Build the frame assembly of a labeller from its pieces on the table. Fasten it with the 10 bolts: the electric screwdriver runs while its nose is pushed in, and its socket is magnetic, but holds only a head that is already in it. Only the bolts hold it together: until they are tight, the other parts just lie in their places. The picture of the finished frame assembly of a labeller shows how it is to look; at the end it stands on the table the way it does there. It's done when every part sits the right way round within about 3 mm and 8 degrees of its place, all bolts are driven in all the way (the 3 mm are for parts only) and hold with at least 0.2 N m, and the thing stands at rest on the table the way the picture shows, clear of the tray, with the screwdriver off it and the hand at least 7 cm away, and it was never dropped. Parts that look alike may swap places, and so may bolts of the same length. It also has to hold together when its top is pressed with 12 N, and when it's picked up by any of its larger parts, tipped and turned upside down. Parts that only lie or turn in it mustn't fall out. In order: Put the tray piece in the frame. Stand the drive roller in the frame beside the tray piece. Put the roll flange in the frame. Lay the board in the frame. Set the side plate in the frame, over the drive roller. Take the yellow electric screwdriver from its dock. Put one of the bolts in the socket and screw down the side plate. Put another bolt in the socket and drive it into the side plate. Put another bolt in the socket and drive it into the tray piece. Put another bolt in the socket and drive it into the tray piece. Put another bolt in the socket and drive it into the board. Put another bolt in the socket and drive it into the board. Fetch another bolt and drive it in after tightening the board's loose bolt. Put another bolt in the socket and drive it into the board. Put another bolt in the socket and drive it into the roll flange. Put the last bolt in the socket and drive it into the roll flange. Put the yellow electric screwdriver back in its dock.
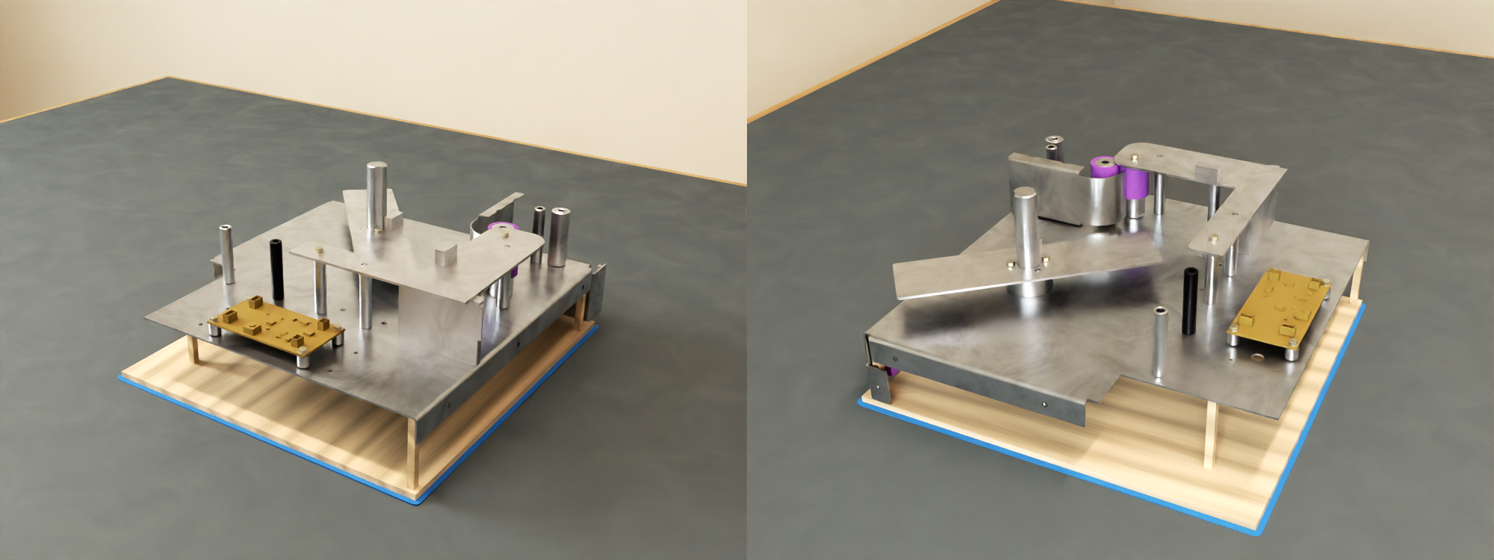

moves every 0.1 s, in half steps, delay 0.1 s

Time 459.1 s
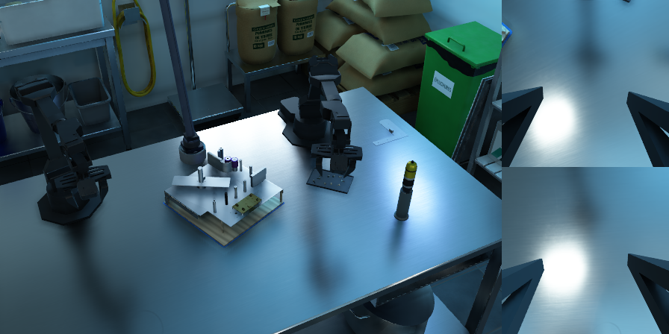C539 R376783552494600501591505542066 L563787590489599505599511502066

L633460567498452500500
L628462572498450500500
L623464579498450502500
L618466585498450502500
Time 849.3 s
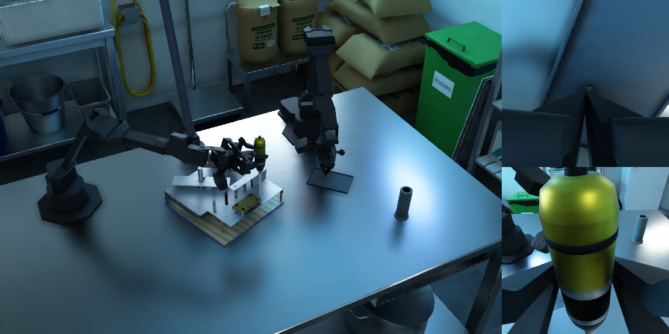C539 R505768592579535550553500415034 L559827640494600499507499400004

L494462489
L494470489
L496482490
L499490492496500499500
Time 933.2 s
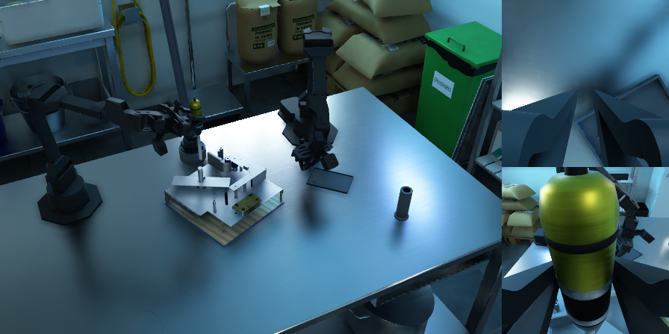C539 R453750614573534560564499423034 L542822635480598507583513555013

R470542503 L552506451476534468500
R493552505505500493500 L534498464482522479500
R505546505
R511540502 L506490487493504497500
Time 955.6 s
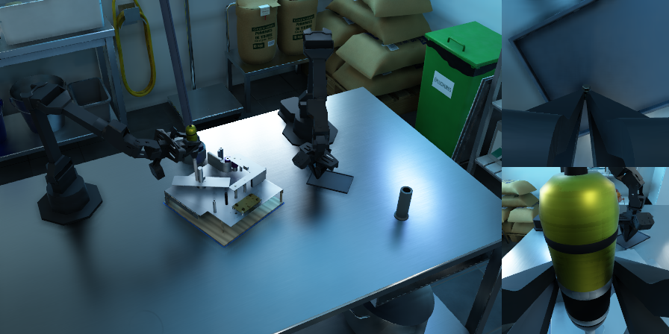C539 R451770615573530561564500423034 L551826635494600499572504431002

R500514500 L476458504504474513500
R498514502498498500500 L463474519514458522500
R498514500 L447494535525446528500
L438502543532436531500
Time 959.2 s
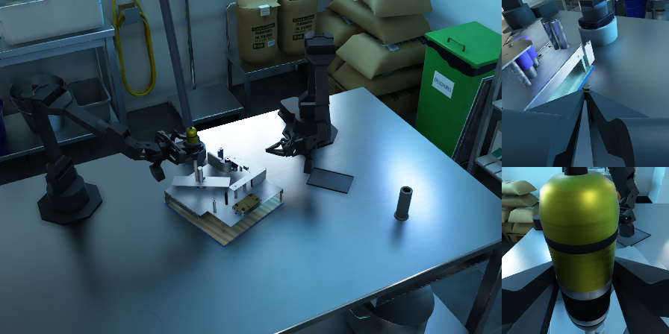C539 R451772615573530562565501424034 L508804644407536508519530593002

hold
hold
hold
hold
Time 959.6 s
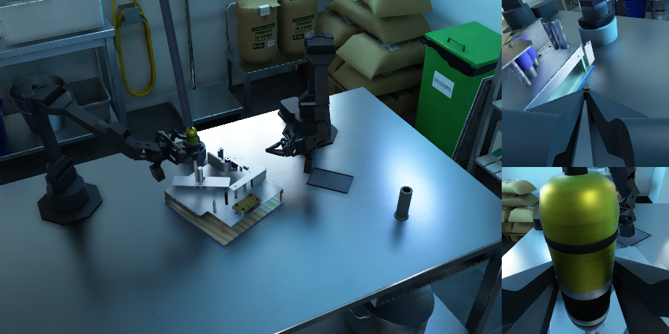C539 R451772615573530562565500424034 L508804644407536508519530593002

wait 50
R498506500498500500500
R500480500497500494500 L497488496501496504500
R500456502496500490500 L495484495507492507500
R500446502 L492476491512488512500
R500444502496498490500 L492470489517486517500
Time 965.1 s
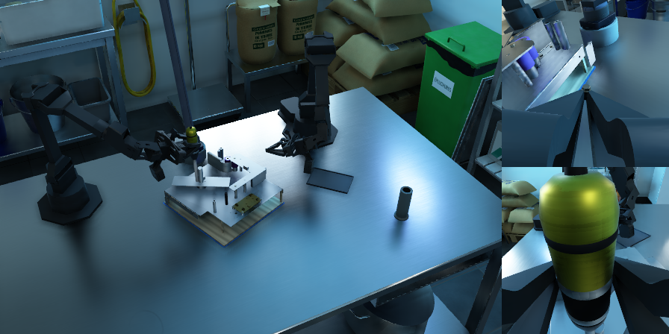C539 R451771615573530562565500424034 L507803643407535506517528594002

R498432500 L491462485522484521500
R496418499498500490500 L491458483526480524500
R492408501 L493454481529480526500
R494402503494500491500 L492454479527480528500
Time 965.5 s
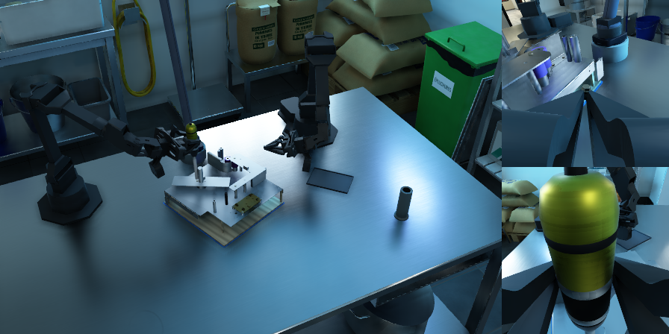C539 R451767615572531562565500424034 L506798641403525502506517598002

R499396504492500491500 L492456479525482526500
R507396507492500491500 L491460481520486523500
R528414511491500495500 L489468486515488518500
R550432520492500501500 L486474490510492512500
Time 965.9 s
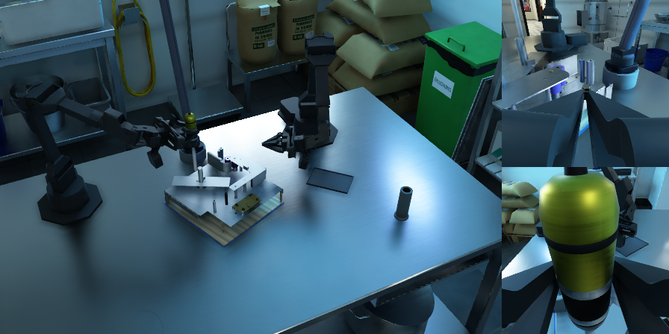C539 R452758615572533561564500423034 L505792638401512495495503600002

R578448527492502503500 L483478495
R600460538495504505500 L479480497499498504500
R614458550494506501500 L480484499
R622456562493506497500 L478486500
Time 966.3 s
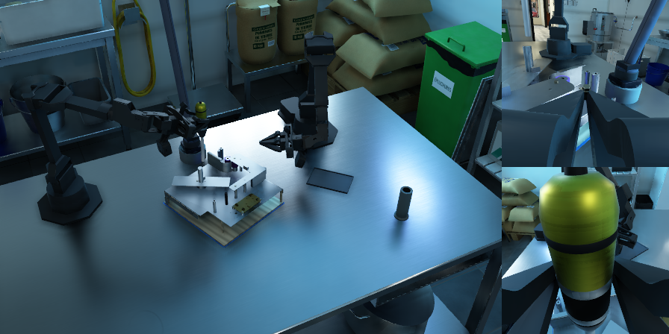C539 R463753619571539559563501423034 L502790637401509493493498600002

R624454574495506493500 L480486499
R621454581496506490500 L480488499
R612452586500508488500 L480486501
R602452588502508486500 L480486501
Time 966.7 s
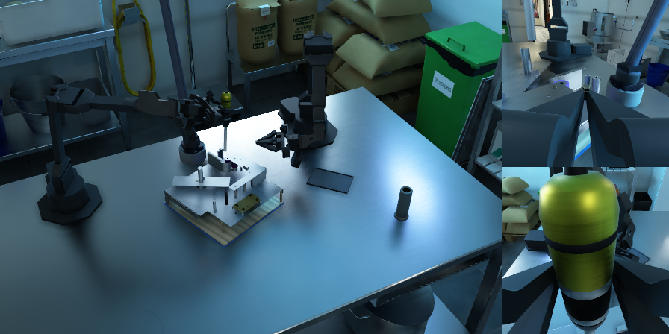C539 R482750631572541555561501420034 L499790637401509493493499600002

R585452583503506483500 L484486501
R565454572505504481500 L488488500
R545462551 L492488499
R528472532504504485500
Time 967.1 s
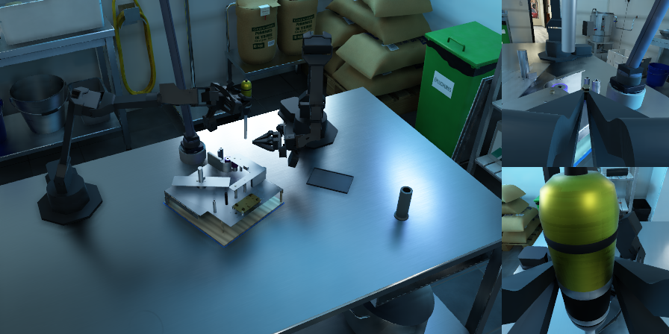C539 R496749644575538554559499419034 L497790637401509493493499600002

R515484516505504491500
R503488506 L498490498
R494478503
R490466500503500491500
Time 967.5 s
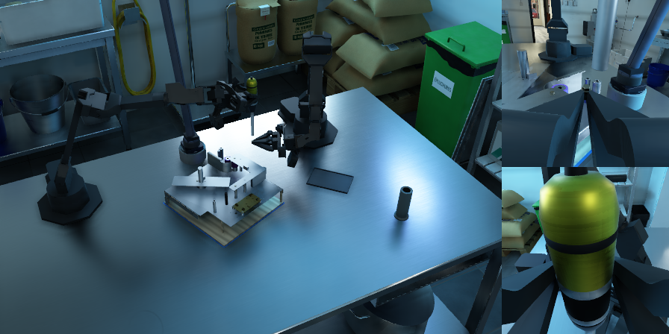C539 R498751647577536553557499418034 L497790637401509493493499600002

R490452500
R490446500
hold
hold
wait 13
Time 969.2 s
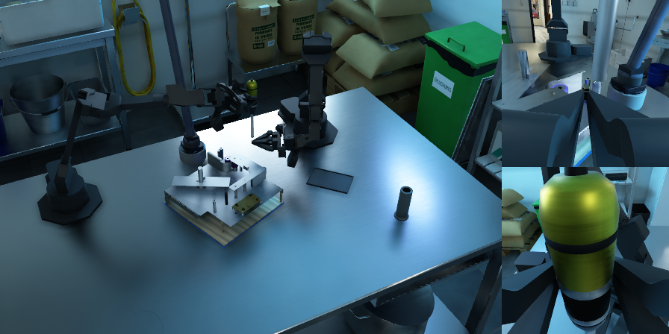C539 R498752647576536554558499418034 L496790637401509493493499600002

L500490500496500501509
L499488504
L500484510
L500482514
L501482516
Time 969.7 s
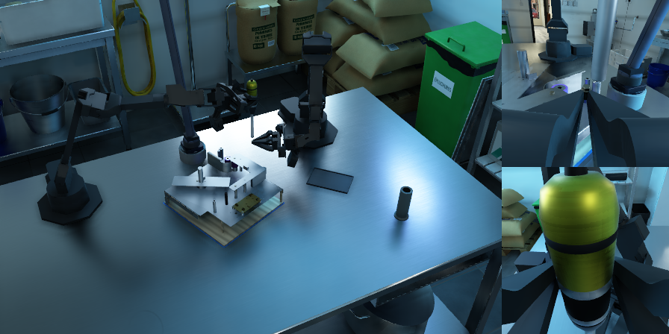C539 R498752647576536554558499418034 L497790638401509493493499600002

L500484512496500501509
L499484508
L500488502
L500490498
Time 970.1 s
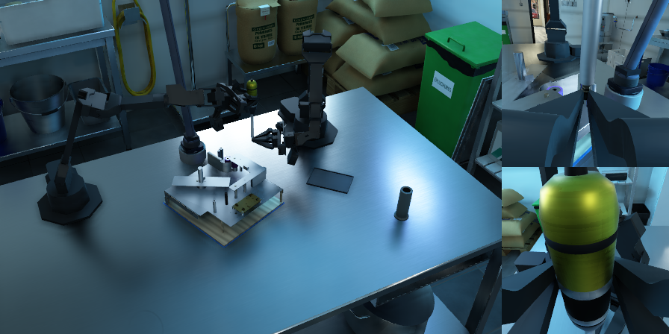C539 R498752647576536554558499418034 L497789639401509493493499600003

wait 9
L500488498
L500482498494500501500
L500478498
L500474498492500501500
L500472498
L500472498490500504500
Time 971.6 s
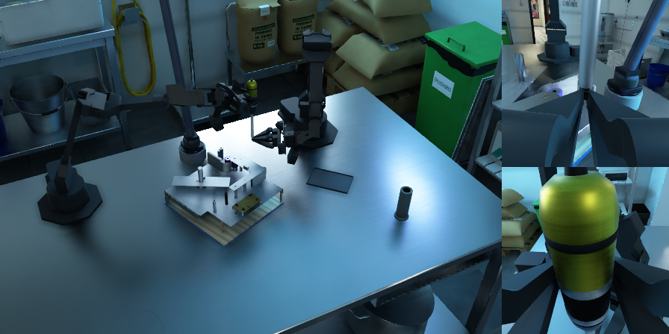C539 R498752647576536554558499418034 L497788639401509493493499600003

L499472496
hold
L499476496492500503500
L499480496494500503500
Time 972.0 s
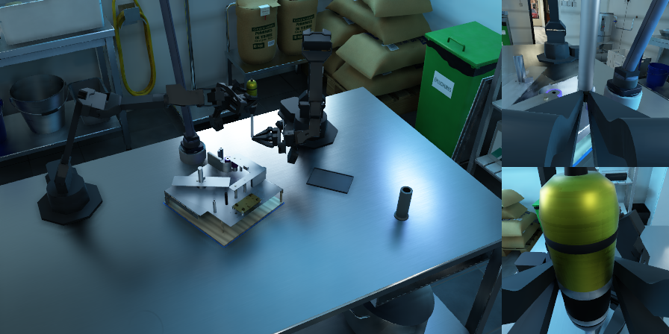C539 R498751647576536554558500418034 L497788640401509493493500600003

L499482494
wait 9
L499482496496498503490
R492454499 L499480496494500503500
R494460499501500492500 L500476498492500501500
R494470499501500494500 L500470498490500504500
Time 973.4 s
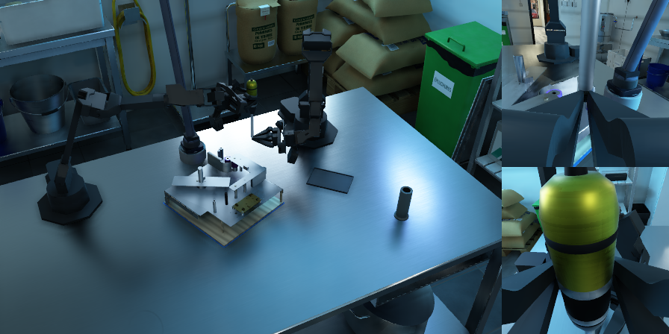C539 R498751647576536554558499418034 L497787639401509493493500600002

R496480499501500496500 L500466498489500504500
R498492498500498498500 L500460498489500506500
R500506500498498500500 L498454498487502508500
R500510500498498502500 L498454498
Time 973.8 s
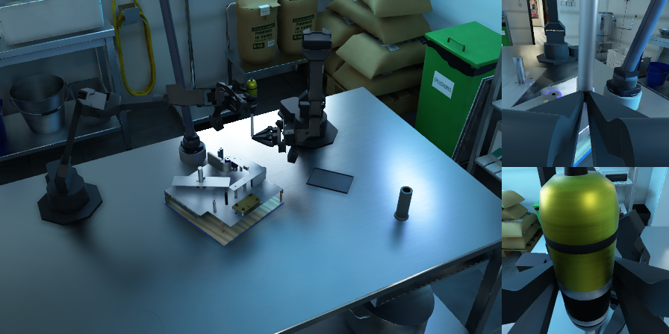C539 R498751647576535554558500418034 L497787640401509494494501600002

L497456496
hold
hold
R501496496498500498500 L499470494491498506500
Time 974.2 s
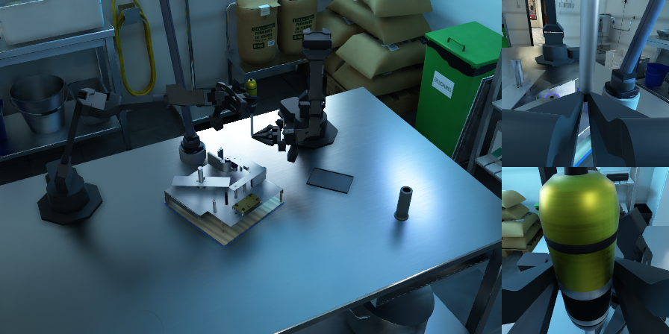C539 R498751647576535555558500419034 L496786640400508494494500600002

R499474494499502494500 L501482492494498503500
R497462494501502492500 L501490492496498501500
R495454495500502490500 L501496492498496500500
R495452495 L499496492
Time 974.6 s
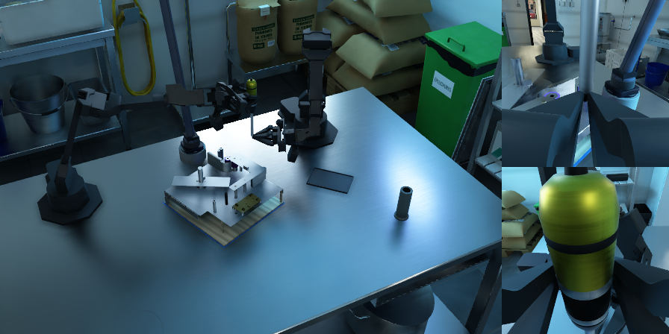C539 R498751647576535554558500419034 L497786640401509494494500600002

R493452495 L499492492
hold
R493450497
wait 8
L497490496496498503514
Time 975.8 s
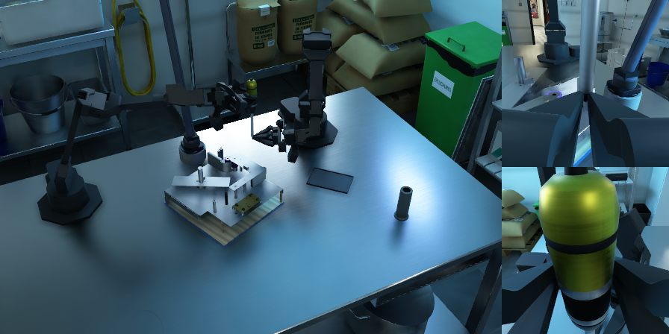C539 R498751647576536554558500418034 L497787640401509493493500600002

R492448499 L499490496496498503507
R492446499502500489500 L500490498496500501500
R490444502 L500492500
hold
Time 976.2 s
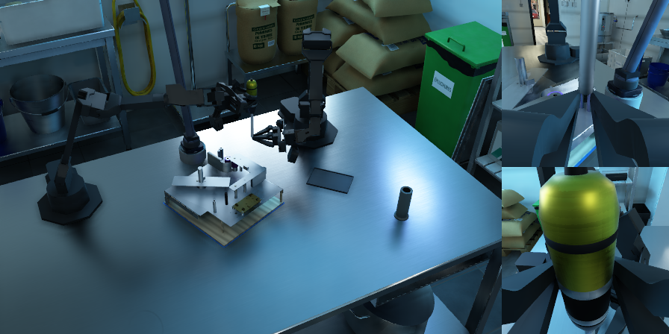C539 R498751647576536554558500418034 L497787640401509493493501600008

L500496500498500500500
L502500498498498500505
L504504499500500500500
L508508501
L513508502
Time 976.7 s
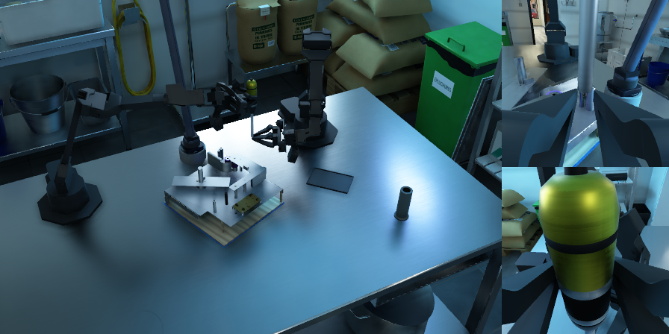C539 R498751647576536554558500418034 L497787640401509493493501600013

L514506502
L513504502
hold
L506496501498500500500
